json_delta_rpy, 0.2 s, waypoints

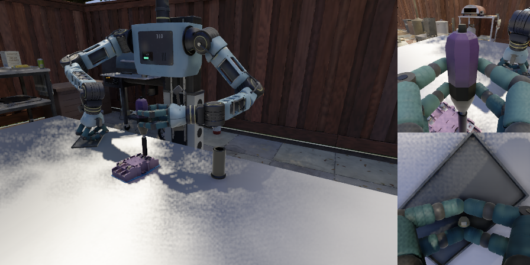R 419 -116 1, -2 -26 -96, -100 7 0, 0, tips 19 -6 108, 19 7 108, -19 7 107, -19 -7 107. L 470 234 170, 50 -87 -5, -87 -50 -1, 27, tips 19 20 130, 19 -23 131, -19 -23 131, -19 20 130. Base. Camera 998 734 375, -82 -47 -34, -50 87 1

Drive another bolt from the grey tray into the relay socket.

{"right": {"position": {"x": -0.2, "y": -0.4, "z": -1.0}, "rotation": {"roll": 0.0, "pitch": -0.1, "yaw": -0.8}, "thumb": {"thumb_x": 0.0, "thumb_y": 1.1, "thumb_z": -0.7}, "index": {"index_x": 0.0, "index_y": -1.8, "index_z": -1.5}, "middle": {"middle_x": 0.0, "middle_y": -1.9, "middle_z": -0.9}, "ring": {"ring_x": 0.0, "ring_y": 1.8, "ring_z": -0.8}}, "left": {"position": {"x": -0.4, "y": 0.7, "z": -2.4}, "rotation": {"roll": 0.1, "pitch": -0.2, "yaw": 0.0}, "grip": 0.11, "thumb": {"thumb_x": 0.0, "thumb_y": -24.4, "thumb_z": -10.3}, "index": {"index_x": 1.0, "index_y": 39.6, "index_z": -22.7}, "middle": {"middle_x": 1.0, "middle_y": 39.2, "middle_z": -22.8}, "ring": {"ring_x": 1.0, "ring_y": -37.3, "ring_z": -21.2}}, "base": {"forward": 0.1, "left": 0.1, "turn_left": 0.0}}
